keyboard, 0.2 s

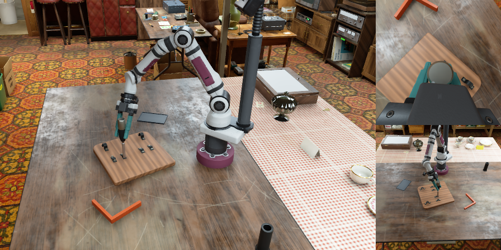R -254 783 1180, -18 87 -47, -94 0 35, 32. Camera 932, 2 52 85, 100 -3 0

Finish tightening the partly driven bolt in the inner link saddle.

> f1 x32
